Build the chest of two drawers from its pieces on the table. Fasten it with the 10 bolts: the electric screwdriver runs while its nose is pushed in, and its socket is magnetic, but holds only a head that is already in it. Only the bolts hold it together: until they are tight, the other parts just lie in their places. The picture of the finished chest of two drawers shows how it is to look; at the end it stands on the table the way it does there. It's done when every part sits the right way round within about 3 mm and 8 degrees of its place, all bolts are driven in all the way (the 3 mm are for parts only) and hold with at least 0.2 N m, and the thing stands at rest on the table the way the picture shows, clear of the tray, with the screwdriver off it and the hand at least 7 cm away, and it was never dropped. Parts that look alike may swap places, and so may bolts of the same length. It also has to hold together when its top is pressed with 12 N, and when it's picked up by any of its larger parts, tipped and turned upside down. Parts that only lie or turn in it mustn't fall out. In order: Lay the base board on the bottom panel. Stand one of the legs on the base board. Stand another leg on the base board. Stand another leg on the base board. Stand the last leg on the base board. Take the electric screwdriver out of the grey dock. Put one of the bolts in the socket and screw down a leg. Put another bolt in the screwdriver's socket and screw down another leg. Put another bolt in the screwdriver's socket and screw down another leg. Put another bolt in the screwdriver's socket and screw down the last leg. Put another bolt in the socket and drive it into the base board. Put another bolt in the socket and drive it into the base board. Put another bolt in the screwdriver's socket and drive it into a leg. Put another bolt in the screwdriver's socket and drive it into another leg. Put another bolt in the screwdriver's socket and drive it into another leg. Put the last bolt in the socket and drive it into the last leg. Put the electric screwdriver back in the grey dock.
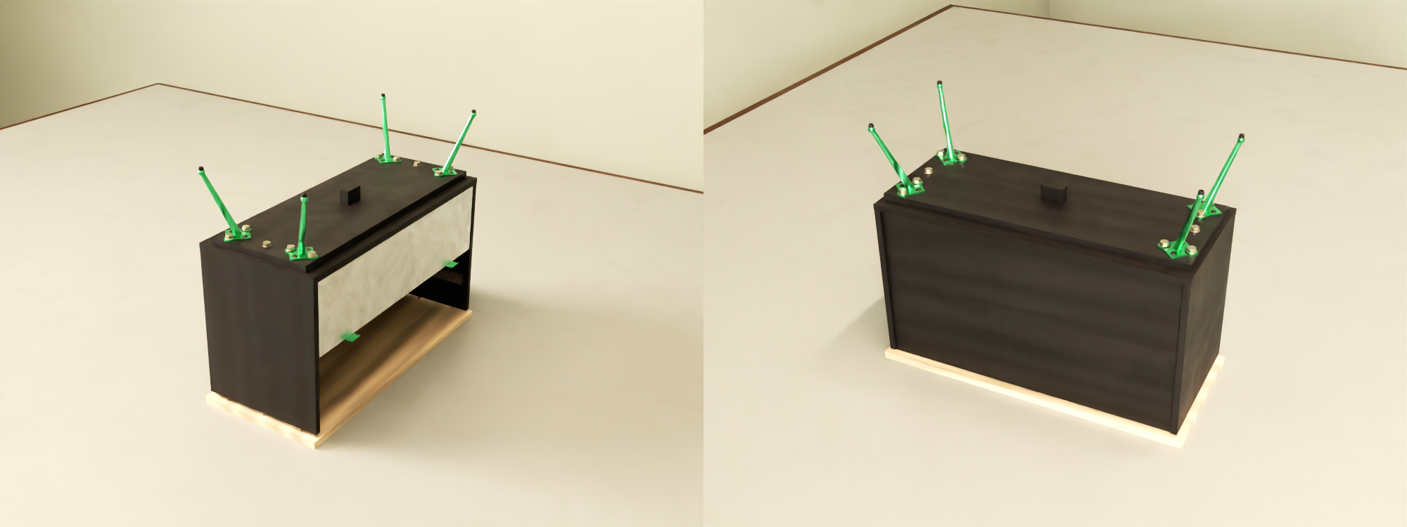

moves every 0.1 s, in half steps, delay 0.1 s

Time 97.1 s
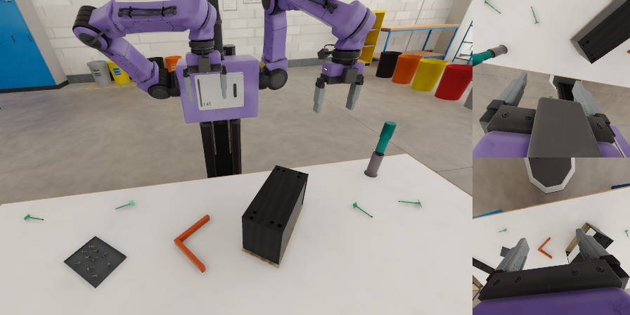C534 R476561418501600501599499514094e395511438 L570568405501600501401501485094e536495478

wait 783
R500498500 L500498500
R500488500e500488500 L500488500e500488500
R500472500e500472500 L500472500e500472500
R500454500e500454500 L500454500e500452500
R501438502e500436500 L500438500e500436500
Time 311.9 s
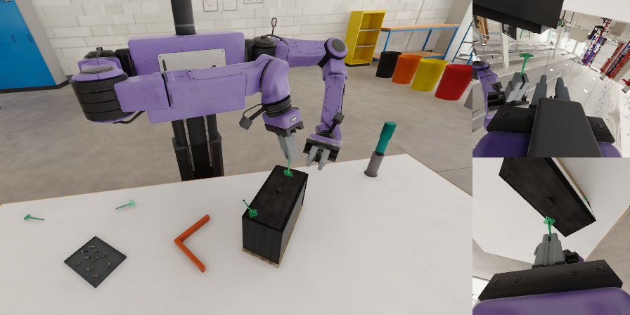C534 R534588373532594489455525586004e437535353 L549589365450493413586508450020e591542478

R491526629478444493500
R492532609483452493500e521522512
R495542574488468496500
R495548540495482498500
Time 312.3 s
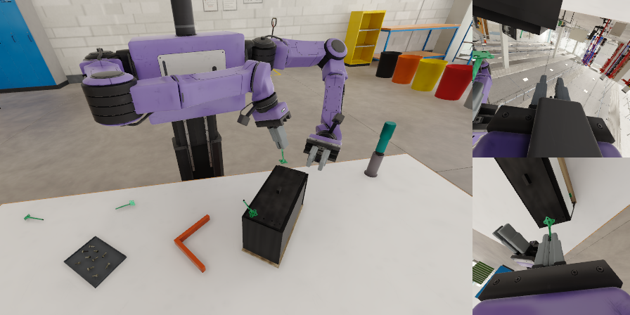C534 R532593394539591489432537563004e440539355 L549589365450493413586508450020e591542479

R497538516
hold
hold
hold
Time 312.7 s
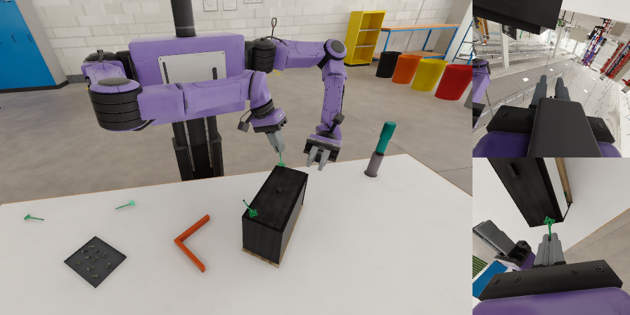C534 R532598396540591490430537561004e441541355 L549589365450494413586508450020e591543479

hold
hold
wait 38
R500502500
R500508500
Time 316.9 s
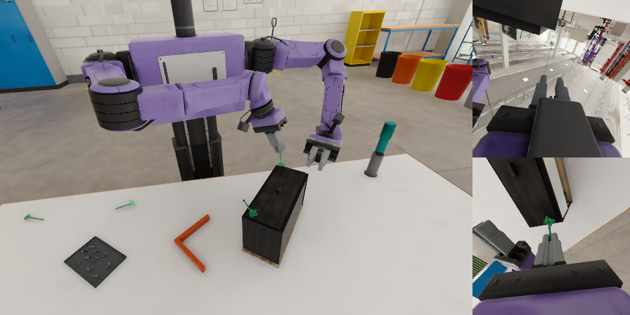C534 R532598396540591490430537561004e441541355 L549589365450493413586508450020e591543479

R501514497e500516500
R501516497503500501500 Le501494497
R501516497
R501514497
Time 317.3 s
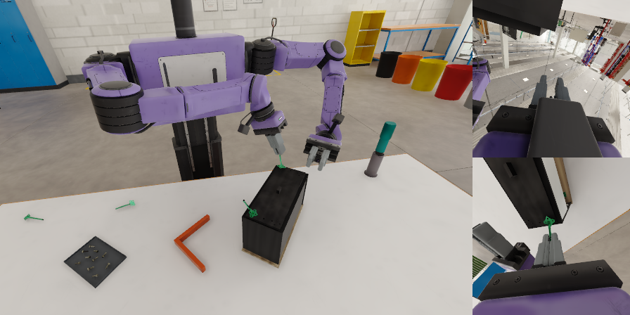C534 R533600396540591491430537562004e441542355 L549589365450493413586508450020e591542479

R500514500e501512502
hold
hold
R500502500
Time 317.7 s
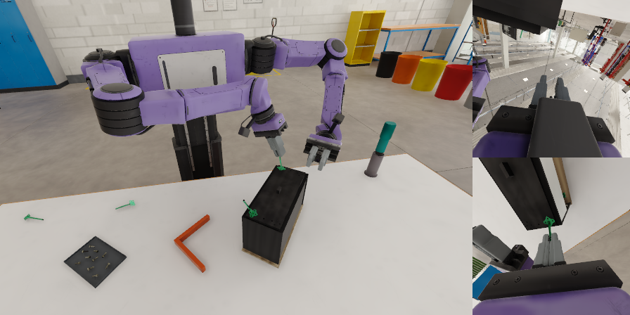C534 R532602396540591491430536562004e441544355 L549589365450493413586508450020e591542478

hold
hold
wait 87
R500502500500500500515
R500502500500500500505
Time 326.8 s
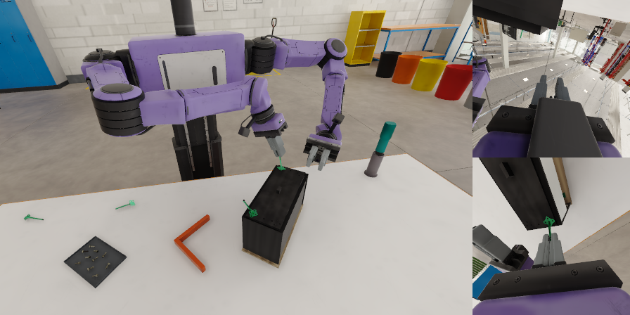C534 R532602396540591491430536562006e441544356 L549589365450493413586508450020e591542478

hold
hold
hold
hold
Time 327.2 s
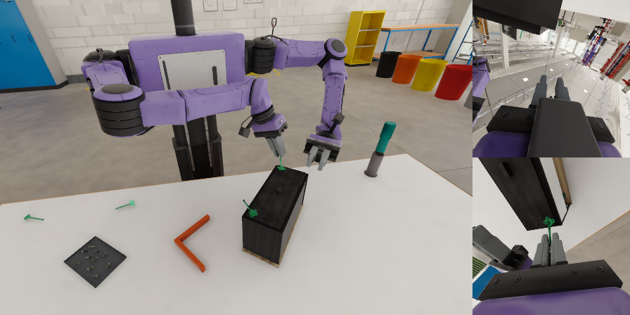C534 R533602396540591491430536562008e441544356 L549589365450493413586508450020e591542478

R500500500500500500510
hold
hold
hold
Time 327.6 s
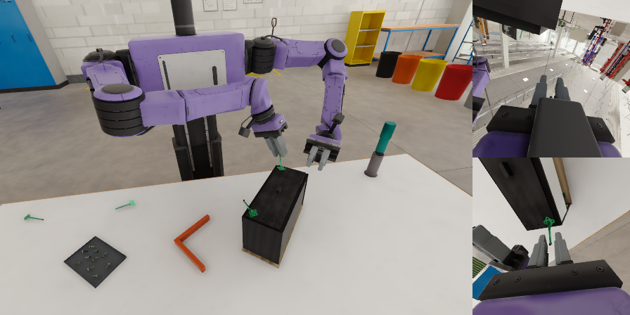C534 R533602396540591491430536562018e441544356 L549589365450493413586508450020e591542478

R496492501
R486472503
R473454501500502500500
R459444491503508501500e468466482
R442452476507520502500 Le499500503
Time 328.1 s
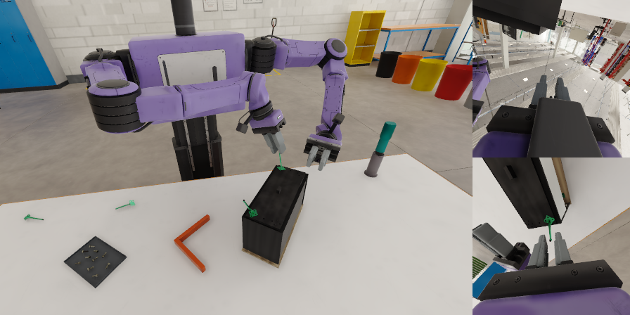C534 R530598396540591491430536562018e440542355 L549589365450493413586508450020e591542478

R424472449514536503500
R408498422518552504500
R397510408521562505500
R390518401522568507500e385488469
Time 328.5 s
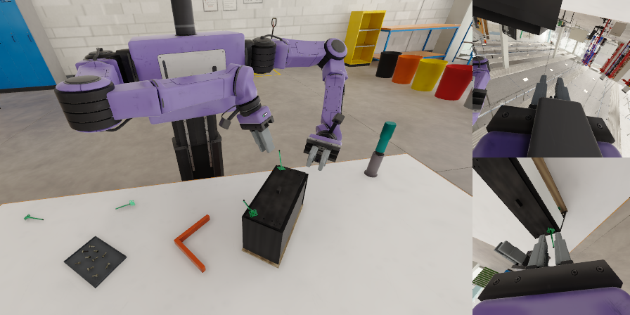C534 R519594388537592490443531576018e430538350 L549589365450494413586508450020e591542478

R386522403522568507500
R384524403522568507500e375502483
R383526406522568507500
R381526411522568507500e373504501
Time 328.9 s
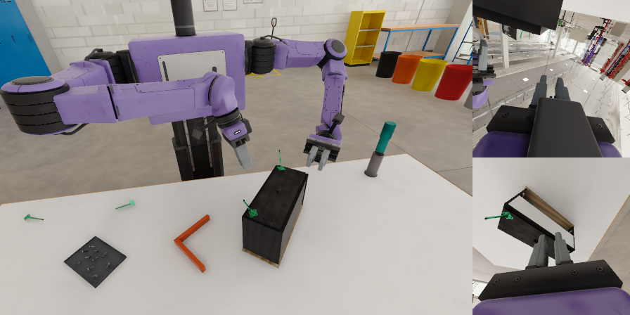C534 R502597373530595489474519595018e412537346 L549589365450494413586508450020e591542479

R375526419521566505500 Le500496500
R372526427521566505500e369506520
R367526433518566504500
R363534439519566506500
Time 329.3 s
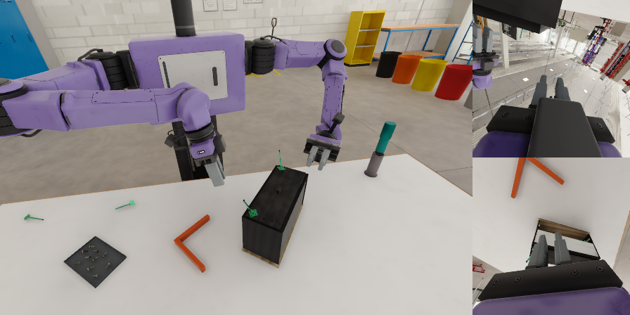C534 R483600361524597490508508599018e391537347 L549589365450493413586508450020e590543479

R363534443517566505500e373510550
R362534448517566505500
R362532452517566505500
R359532457517566505500
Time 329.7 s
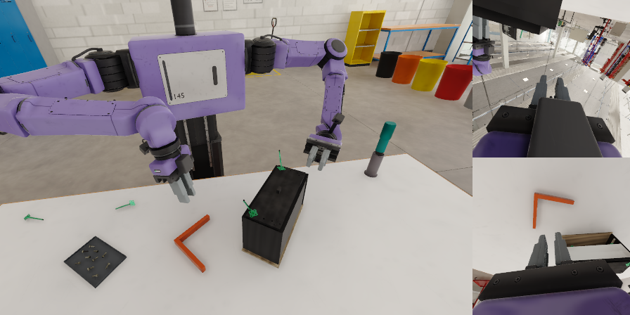C534 R462605352519598492542500591018e371538353 L549589365450493413586508450020e591542478

R357530464517564505500e392508584
R358528470516564503500
R356528477514566503500
R355528482514566503500
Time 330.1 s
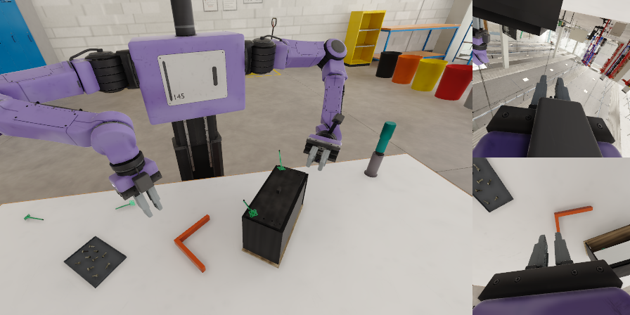C534 R440610346515599494570493571018e354539366 L549589365450494413586508450020e591542478

R354530484514566503500
R355532486514568503500
R352532490512568504500
R350530497512568504500
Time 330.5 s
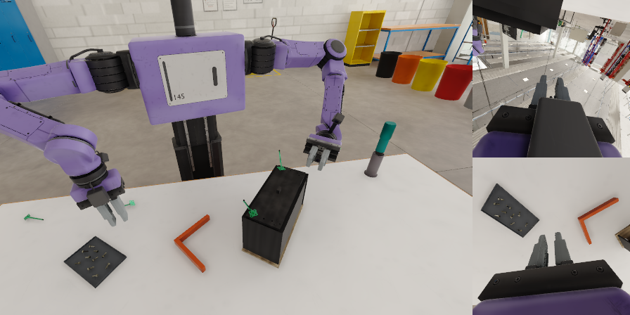C534 R418614344513599497591490541018e341540383 L549589365450494413586508450020e590543479

R346530504512568504500e460494612
R347530511511570502500
R349530516510570503500
R352530519510572503500
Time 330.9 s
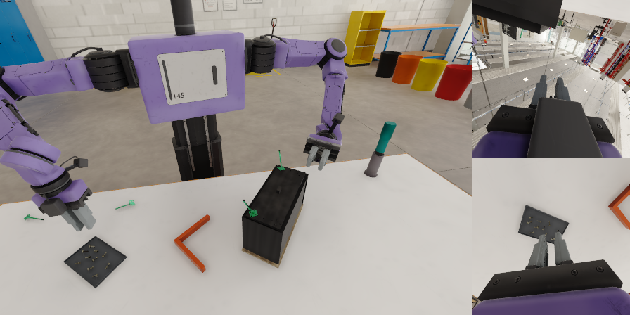C534 R395619344510599499599490504018e334540400 L549589365450493413586508450020e591542478

R356526524510572505500
R357524528510574505500e494488585
R359522534508574505500 Le498504507
R362520541506576504504e502482578
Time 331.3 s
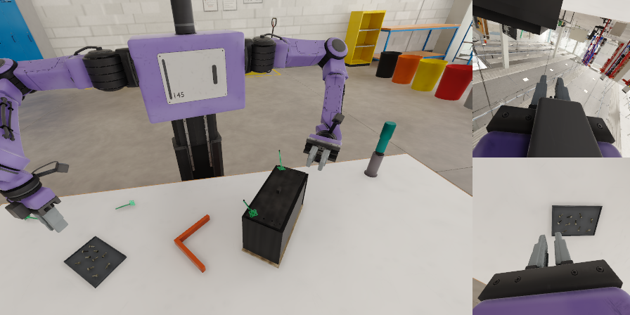C534 R372623347509600500593492465018e332539416 L549589365450493413586508450020e591541478

R364520547506578504500 Le499508509
R366518553506580504500e508478569
R372522557506582504500
R379520560504582505505
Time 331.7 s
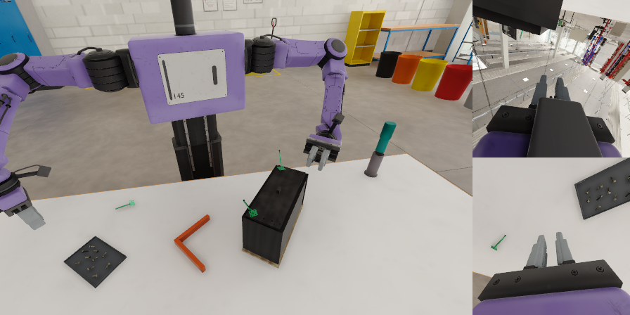C534 R351626354507600500571495429022e332537428 L549589365450494413586508450020e591542478

R388522568502582506500
R397520573503582508507
R403518578502582506500
R409518577500582506506e517490553
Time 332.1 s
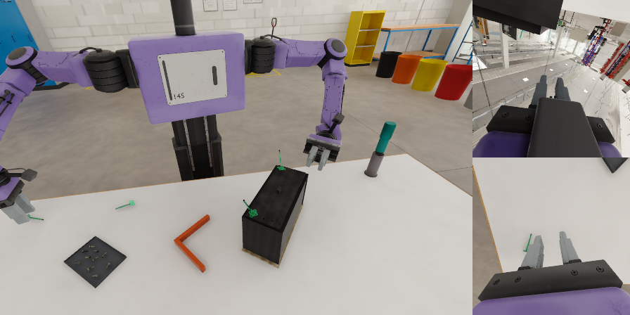C534 R334629364504600500533498406034e334534437 L549589365450494413586508450020e591542478

R413522576500578506500 Le501500502
R426528565500568506500
R448542544501546504500
R471544525
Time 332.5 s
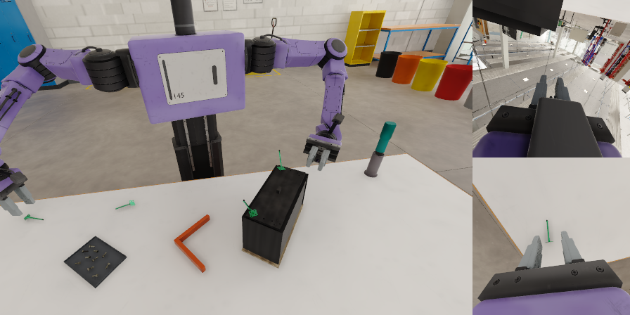C534 R320633375501600499493499400040e337534445 L549589365450494413586508450020e591542478

R488534509501510502500
hold
hold
hold
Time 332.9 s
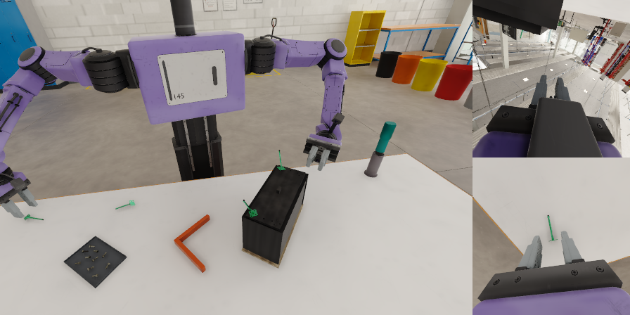C534 R318638377500600499485499401040e337535445 L549589365450494413586508450020e591542478

R501500502
hold
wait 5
R499506498500500500489
R499518498
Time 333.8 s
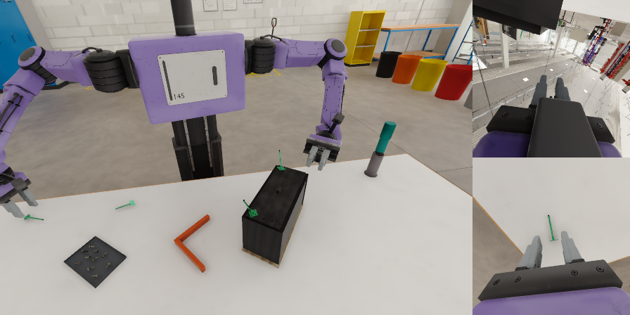C534 R318638378500600499485499401039e337535445 L549589365450494413586508450020e591542478

R499530498500498500489
R499540498
R497544499
R499542498
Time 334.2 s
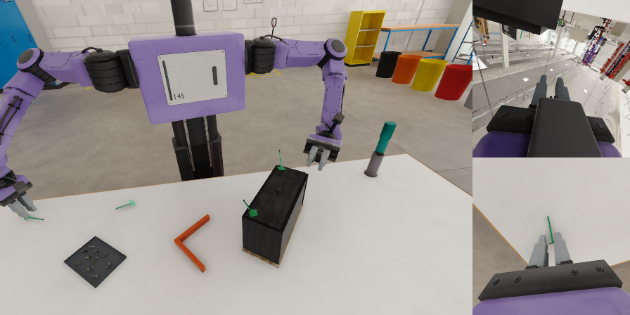C534 R318642377500600500486500401017e336537443 L549589365450494413586508450020e591542478

R500534500
hold
R500508500498500501503
hold
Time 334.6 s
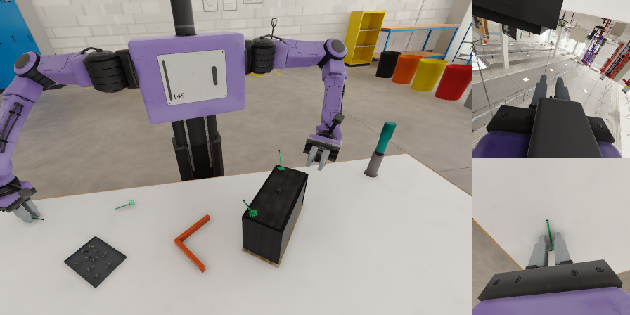C534 R318648377500600500486500401017e335539440 L549589365450494413586508450020e591542478

R501500502500500500496
hold
R500500500500500500484
hold
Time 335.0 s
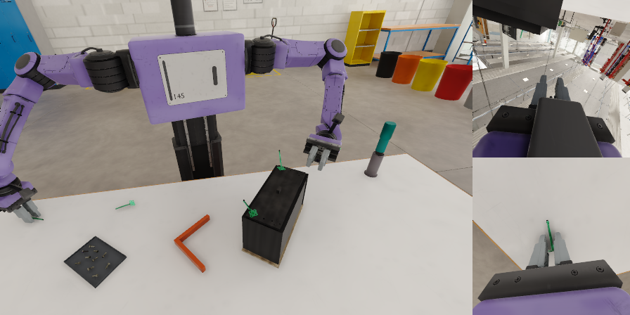C534 R318648377500600499486499401016e335539440 L549589365450493413586508450020e591542478

hold
hold
hold
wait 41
R500490500 L493494498499504496500
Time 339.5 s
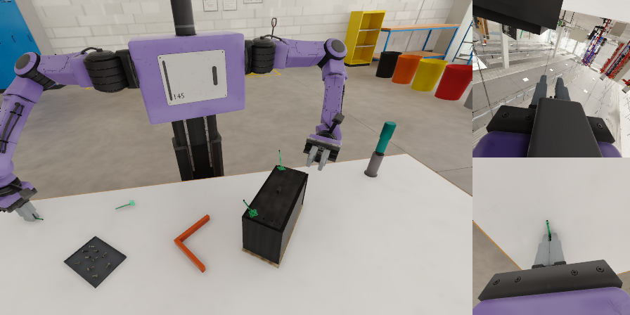C534 R318648377500600499486499401004e335539440 L549589365450494413586508450020e591542478

R500466500 L474482492495512487500
R508444497501500497500e508480523 L450466486489524476500
R525430493500500494500 L427452480483534464500e508500474
R557430486501500485500e508474523 L410444475477544455500
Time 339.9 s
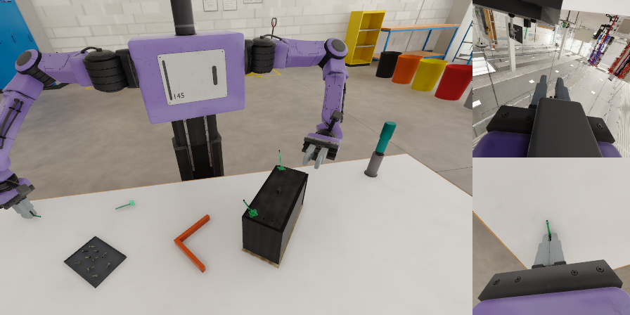C534 R318643377500600499486499401004e336537442 L544586364444495417583500444020e591542477

R592440478500500477500 L400442470475550449500e511510454
R621446471502500470500e501476496 L397442467475552447500
R640454463502502465500 L396452465474554446500
R647454460504502464500 L396454465474554446500
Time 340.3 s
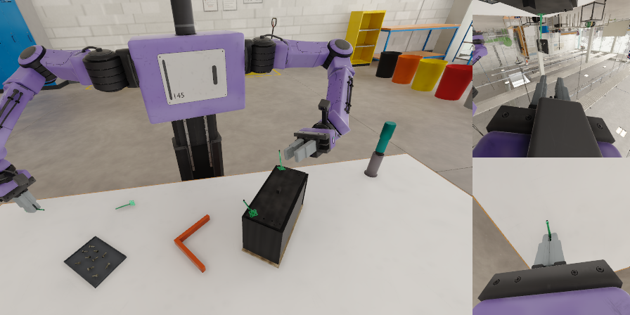C534 R332633374512599499486500401004e337535445 L528577359424503435561472426020e593542470

R648456457505500462500e488496466 L397460467471554444500
R648458457507500461500 L397466467473554444500
R648458462509498461500 L397472469473554444500
R647460464511498460500e486514450 L399480468473554444500
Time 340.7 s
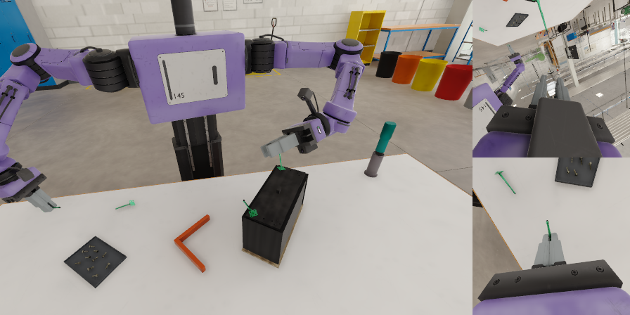C534 R354626367531595501486506401004e335533441 L512571354411519459526447420020e594539454

R650460467512498462500 L399484468474554446500
R650458467514496461500 L401490468474554446500
R649454465516496460500 L403494467474554446500
R647452464517494460500 L404504464471554444500
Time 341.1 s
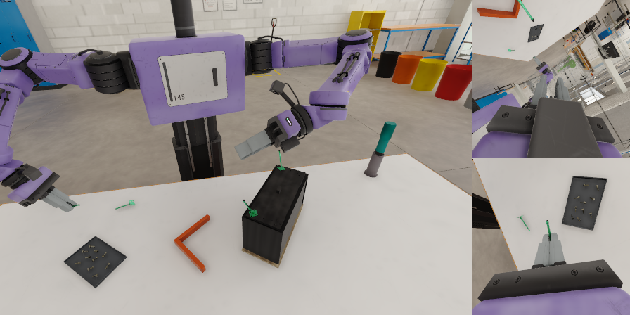C534 R380619361551586509491516402004e333535429 L494569349412544484479433429020e587528428

R646452462518494462500 L406510464471554444500
R643452461521494463500 L407516461471554444500
R643450461521494463500 L410520462473554444500
R641450462523492462500 L412526463474552446503
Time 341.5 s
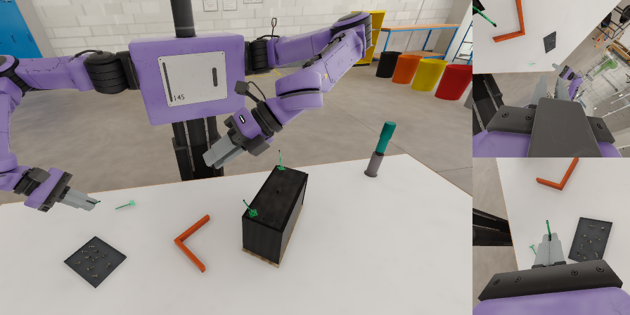C534 R400612356565574518497526403004e332537418 L481570344424565498445435448020e576520413

R642450464525492463500 L415534465475548449500
R642450464527490463500 L422540473479540459495
R643450466528490465500 L437546484484528474500e418498449
R643450467528490466500 L457542494491514486500
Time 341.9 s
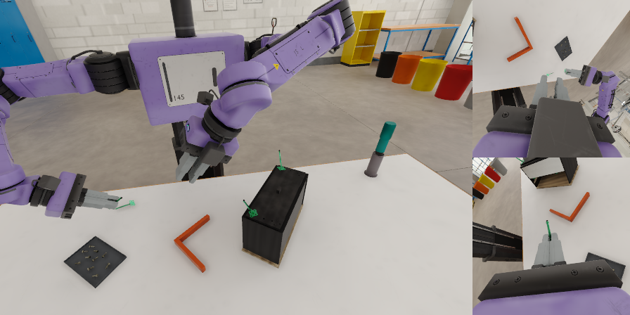C534 R421605350576557531509538408004e334540400 L468576339444583506419448473018e555513399

R644448469529488468500 L478530499
R642448470532488470500
R636448470532488470500
R621454471528488473500
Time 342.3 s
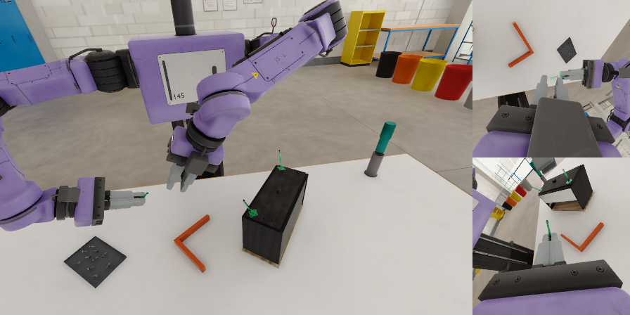C534 R443596345582537544522550416004e343541379 L464581339448585506416450478018e549514395

R601462474523490477500
R575472479517494483500
R547482488
hold
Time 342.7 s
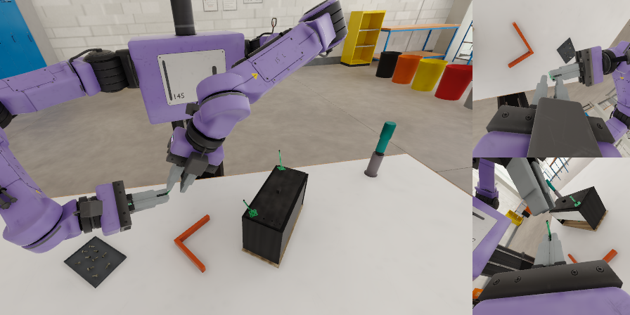C534 R458591341582521552533557425004e355544365 L464581339448585506416450477018e549514395

hold
hold
hold
hold
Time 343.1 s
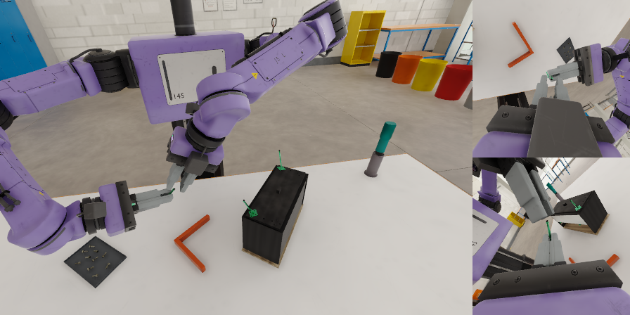C534 R460590341583520552534557425004e357544363 L464581339448585506416450477018e549514395

hold
hold
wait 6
L496506499503500497500
L488516496505498492500
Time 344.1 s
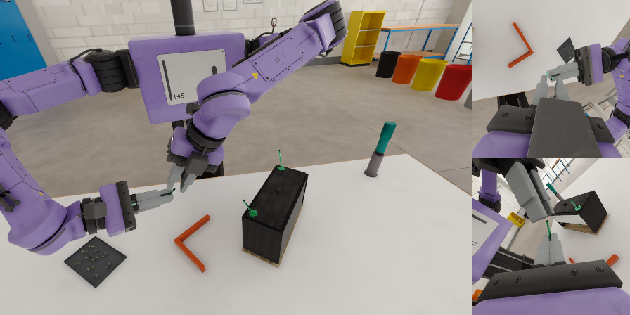C534 R460590341583520553534557425004e357544363 L464581339448585506416450477018e549514395

L482526496507498491500
L480530497
L483524500
L490514502499500498500
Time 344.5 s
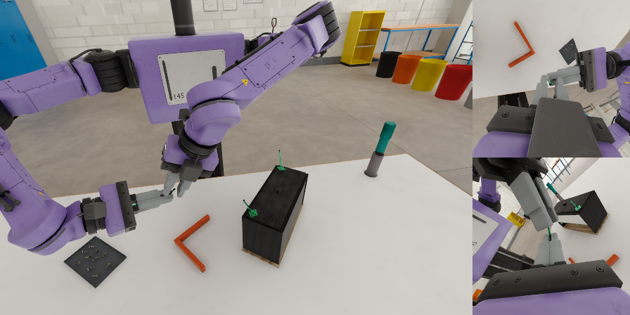C534 R460590341583520553534557425004e357544363 L461585338451587508415454475018e545515393

hold
hold
hold
L500502500500500500482
